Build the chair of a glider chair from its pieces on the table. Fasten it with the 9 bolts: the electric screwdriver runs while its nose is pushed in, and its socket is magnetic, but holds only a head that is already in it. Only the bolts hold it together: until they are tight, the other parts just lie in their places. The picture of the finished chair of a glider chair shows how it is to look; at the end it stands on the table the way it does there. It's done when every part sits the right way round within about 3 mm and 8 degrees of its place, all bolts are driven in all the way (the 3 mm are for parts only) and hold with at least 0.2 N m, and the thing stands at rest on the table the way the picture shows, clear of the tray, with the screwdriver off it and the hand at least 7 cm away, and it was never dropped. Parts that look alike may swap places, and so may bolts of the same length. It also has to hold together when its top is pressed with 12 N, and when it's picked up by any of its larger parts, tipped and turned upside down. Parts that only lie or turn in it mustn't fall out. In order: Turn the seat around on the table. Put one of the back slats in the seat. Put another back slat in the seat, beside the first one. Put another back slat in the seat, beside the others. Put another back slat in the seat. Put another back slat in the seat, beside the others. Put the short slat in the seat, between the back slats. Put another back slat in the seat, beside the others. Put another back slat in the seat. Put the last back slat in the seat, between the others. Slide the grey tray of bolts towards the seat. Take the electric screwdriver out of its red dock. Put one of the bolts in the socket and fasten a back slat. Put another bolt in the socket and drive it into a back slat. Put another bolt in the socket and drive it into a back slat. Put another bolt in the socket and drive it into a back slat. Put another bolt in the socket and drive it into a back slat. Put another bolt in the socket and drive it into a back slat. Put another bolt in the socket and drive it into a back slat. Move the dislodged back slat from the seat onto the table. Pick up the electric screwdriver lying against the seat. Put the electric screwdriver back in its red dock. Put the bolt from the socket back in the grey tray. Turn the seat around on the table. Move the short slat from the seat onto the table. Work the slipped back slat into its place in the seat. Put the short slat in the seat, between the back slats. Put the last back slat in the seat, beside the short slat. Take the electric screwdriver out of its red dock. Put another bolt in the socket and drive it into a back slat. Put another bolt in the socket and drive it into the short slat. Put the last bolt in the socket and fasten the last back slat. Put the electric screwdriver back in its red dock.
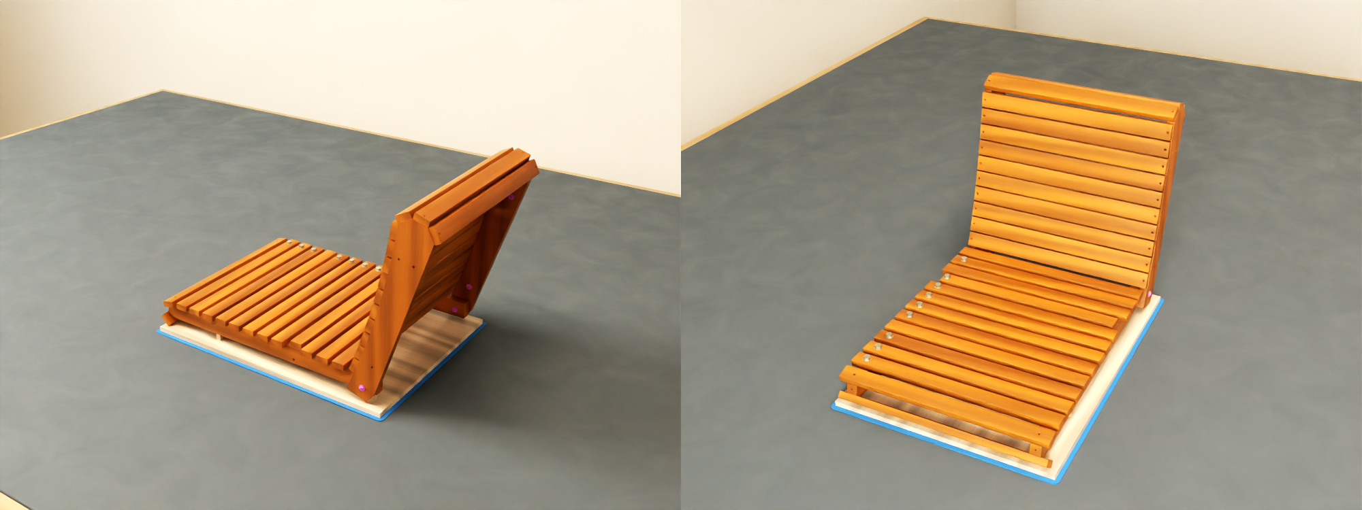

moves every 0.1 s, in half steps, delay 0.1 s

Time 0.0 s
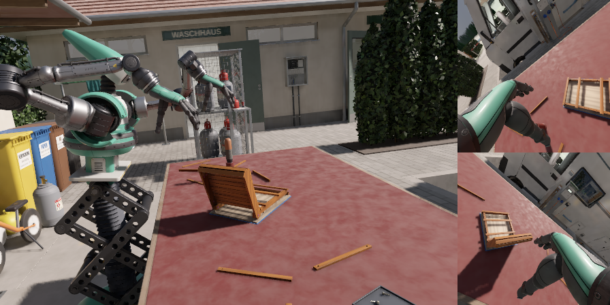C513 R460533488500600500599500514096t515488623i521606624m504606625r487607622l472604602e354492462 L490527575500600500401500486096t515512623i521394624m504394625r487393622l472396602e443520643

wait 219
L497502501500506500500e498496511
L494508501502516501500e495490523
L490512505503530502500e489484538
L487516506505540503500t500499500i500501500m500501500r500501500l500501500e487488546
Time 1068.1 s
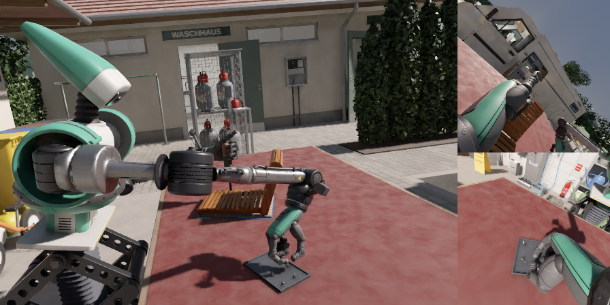C513 R530615421513595472404505473000t517536606i518558608m506543574r490540566l479539559e478547407 L500565539537491408409514462000t567405579i521455578m505457578r489464573l472457575e379596569

hold
hold
hold
hold
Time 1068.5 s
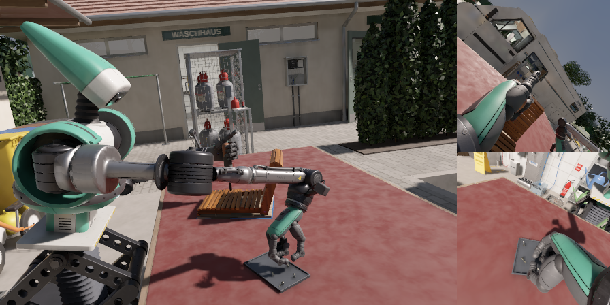C513 R530615421513595472404505473000t517536606i518558608m506543574r490540566l479539559e478547407 L500565539537491408409514462000t567405579i521455578m505457578r489464573l472457575e379596569

hold
L500504500
L500506500
L501508498497500501500
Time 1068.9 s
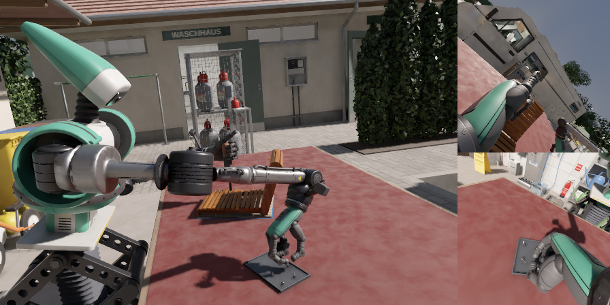C513 R530615421513595472404505473000t517536606i518558608m506543574r490540566l479539559e478547407 L500565539537491408409514462000t567405579i521455578m505457578r489464573l472457575e379596569

R500500500 L501508498
hold
hold
L502506501
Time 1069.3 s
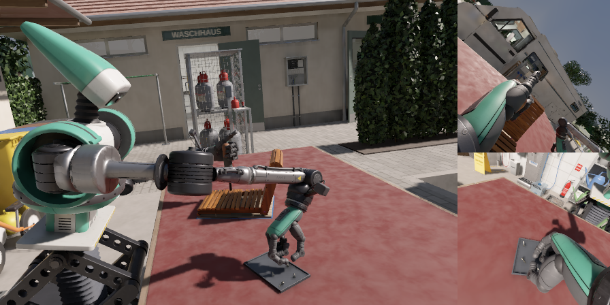C513 R530615421513595472404505473000t517536606i518558608m506543574r490540566l479539559e478547407 L500565539537492408409514462000t567405579i521455578m505457578r489464573l472457575e379596569

hold
hold
hold
hold
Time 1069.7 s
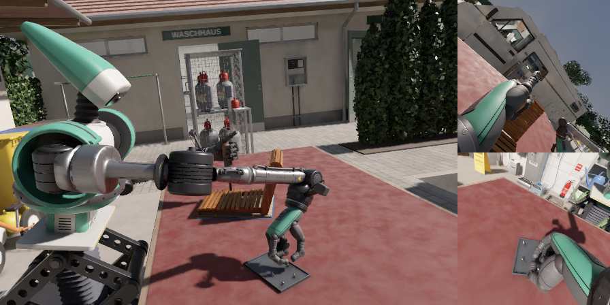C513 R530615421513595472404505473000t517536606i518558608m506543574r490540566l479539559e478547407 L500566539537492408409514462000t567405579i521455578m505457578r489464573l472457575e379596569

L500506500
hold
hold
hold
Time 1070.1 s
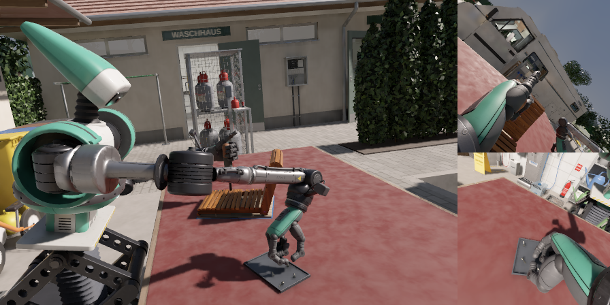C513 R530615421513595472404505473000t517536606i518558608m506543574r490540566l479539559e478547407 L500566539537492408409514462000t567405579i521455578m505457578r489464573l472457575e379596569

hold
hold
hold
hold
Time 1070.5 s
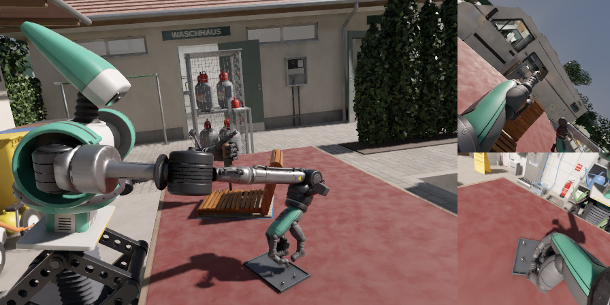C513 R530615421513595472404505473000t517536606i518558608m506543574r490540566l479539559e478547407 L500566539537492408409514462000t567405579i521455578m505457578r489464573l472457575e379596569

hold
hold
L500504500
L500500500
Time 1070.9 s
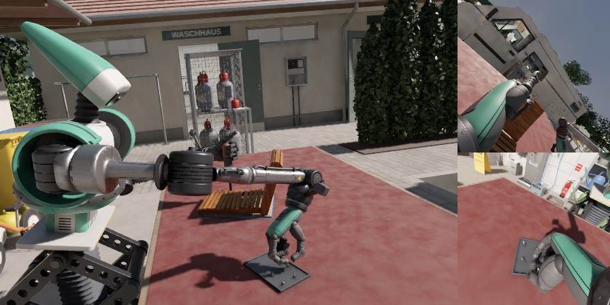C513 R530615421513595472404505473000t517536606i518558608m506543574r490540566l479539559e478547407 L500566539537492408409514462000t567405579i521455578m505457578r489464573l472457575e379596569

L500498500
L500494500
L500494500
hold
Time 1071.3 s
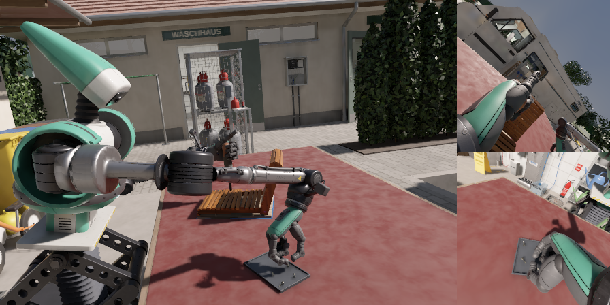C513 R530615421513595472404505473000t517536606i518558608m506543574r490540566l479539559e478547407 L500565539537492408409514462000t567405579i521455578m505457578r489464573l472457575e379596570

L500500500
L498504499
L499508497
L501512498
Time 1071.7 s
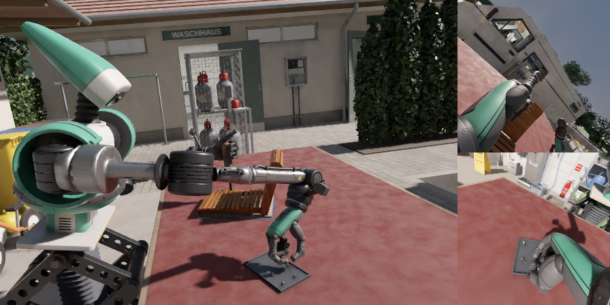C513 R530615421513595472404505473000t517536606i518558608m506543574r490540566l479539559e478547407 L500565540537491408409514462000t567405579i521455578m505457578r489464573l472457575e379596570

L501512498
hold
hold
hold
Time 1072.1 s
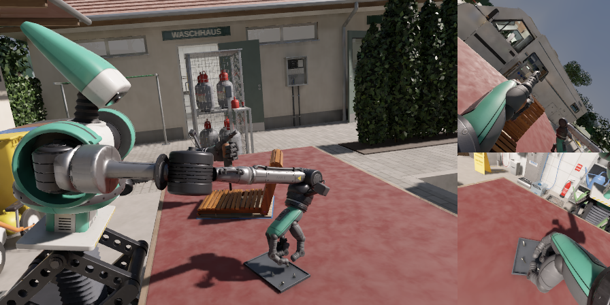C513 R530615421513595472404505473000t517536606i518558608m506543574r490540566l479539559e478547407 L500566539538492408409514461000t567405579i521455578m505457578r489464573l472457575e378596569

hold
hold
hold
hold
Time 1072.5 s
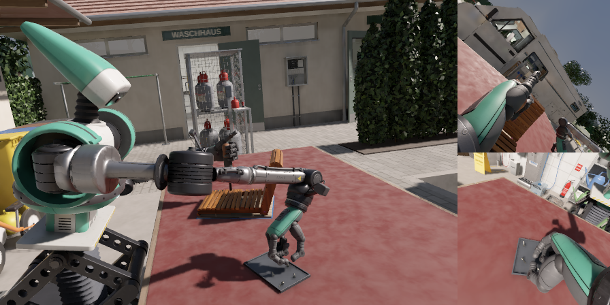C513 R530615421513595472404505473000t517536606i518558608m506543574r490540566l479539559e478547407 L500566539537492408409515462000t567405579i521455578m505457578r489464573l472457575e379596569

hold
hold
hold
hold
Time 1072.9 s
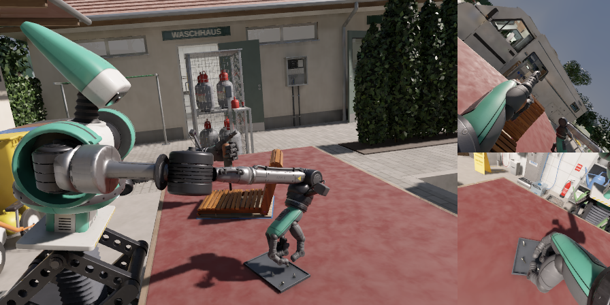C513 R530615421513595472404505473000t517536606i518558608m506543574r490540566l479539559e478547407 L500566539537492408409515462000t567405579i521455578m505457578r489464573l472457575e379596569

hold
hold
hold
hold
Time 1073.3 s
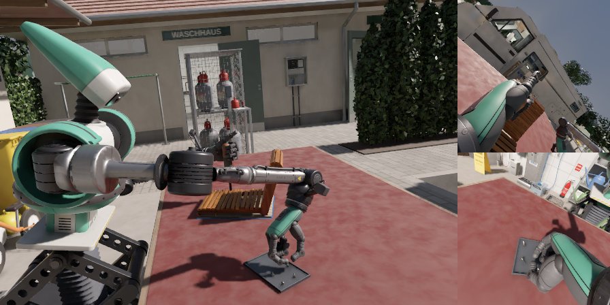C513 R530615421513595472404505473000t517536606i518558608m506543574r490540566l479539559e478547407 L500566539537492408409515462000t567405579i521455578m505457578r489464573l472457575e379596569

hold
hold
hold
R502502497 L500498500497500501500
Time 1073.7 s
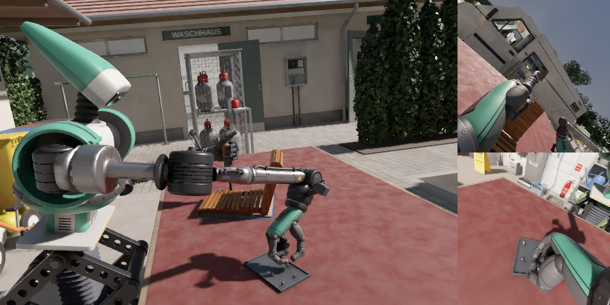C513 R530615421513595472404505473000t517536606i518558608m506543574r490540566l479539559e478547407 L500566539537492408409514462000t567405579i521455578m505457578r489464573l472457575e379596569

R503506492 L500486500500500500500
R503508488500502500500 L500468500e501482524
R504508486e501500506 L500452500
R504510486 L498450499
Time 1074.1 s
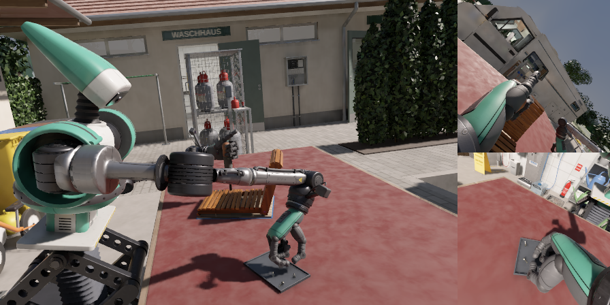C513 R531616420513595472404505473000t517536606i518558608m506543574r490540566l479539559e478548407 L500563539537493407409514462000t566405579i521455578m505457578r489464573l472457575e379595571

R503514488 L497466498
R499518490499500502500 L498486499
R501514496
R500508500
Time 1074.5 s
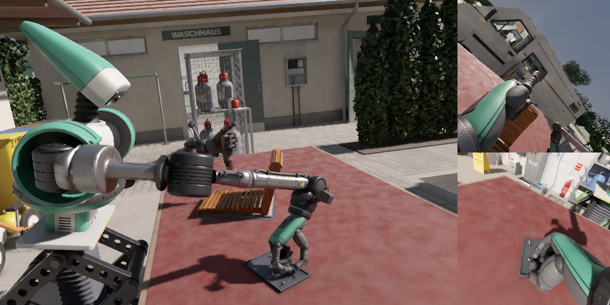C513 R531619417513595471404505473000t517536606i518558608m506543574r490540566l479539559e478549408 L500556539537492408409514462000t566405579i521455578m505457578r489464573l472457575e379591575

hold
hold
L498498499502500501500
hold
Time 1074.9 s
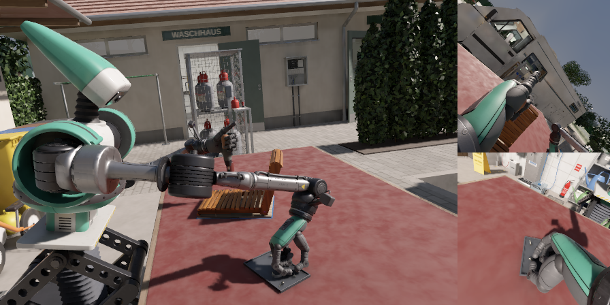C513 R531620417512595471404504473000t517536606i518558608m506543574r490540566l479539559e478549409 L500556539537492408409514462000t566405579i521455578m505457578r489464573l472457575e379591575

hold
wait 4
R500502500
R499504497
R498506499
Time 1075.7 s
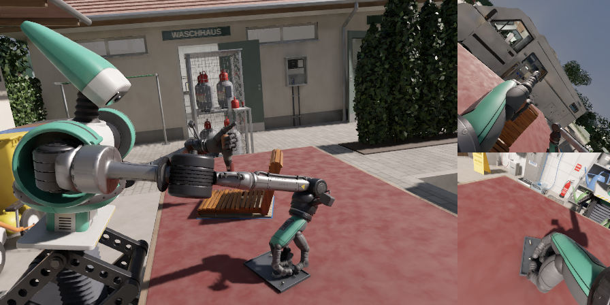C513 R532620417512595471404504473000t517536606i518558608m506543574r490540566l479539559e478549409 L500556539537492408409514462000t566405579i521455578m505457578r489464573l472457575e379591575

R498506499
R500506500
R500504500
R500504500
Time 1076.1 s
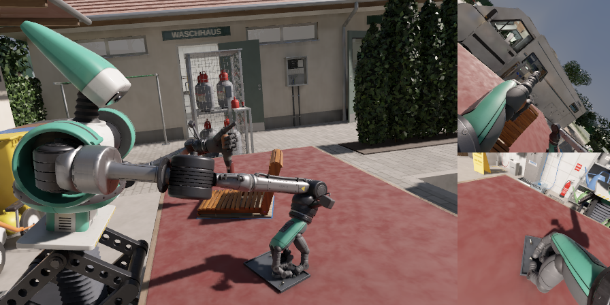C513 R532621417512595471404504473000t517536606i518558608m506543574r490540566l479539559e478550410 L500556539537492408409514462000t566405579i521455578m505457578r489464573l472457575e379591575

hold
R500498500
hold
Ri500500501
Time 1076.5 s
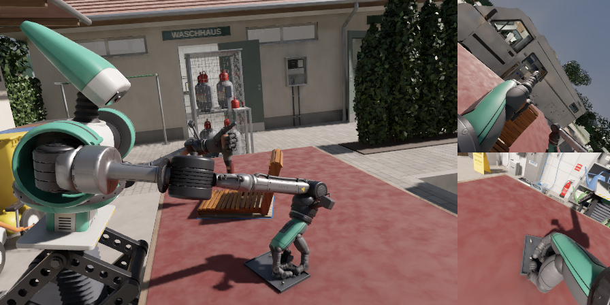C513 R532621417512595471404504473000t517536606i519558607m506543574r490540566l479539559e478550410 L500556539537492408409514462000t566405579i521455578m505457578r489464573l472457575e379591575

R498500499
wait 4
R498504499t500501500i500499500
Ri500499499
R500506500t500503498i500497498m500500498r500501498l500501499
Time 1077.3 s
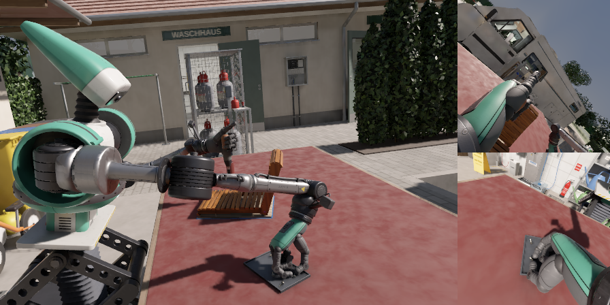C513 R531621417512595471404504474000t517536606i519557607m506543574r490540566l479539559e478550410 L500556539537492408409514462000t566405579i521455578m505457578r489464573l472457575e379591575

Rt501505497i501495498m500500497r500500497l501500497
Rm500500497l501501497
Rm500500497r500500497
Rt500503500i500497500m500500497r500500497l501500498
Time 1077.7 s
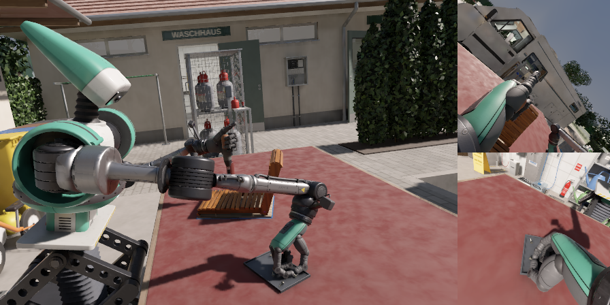C513 R531622417512595471404504473000t518540604i520553605m506543571r490540563l479540557e478551410 L500556539537492408409514462000t566405579i521455578m505457578r489464573l472457575e379591575

Rt500503499m500500497l500500498
R499498497i500497499m500500497r500500497l500500498
R501494498t500504499i500496499m500500497l500500498
R500490500m500500497r500501497l500501498
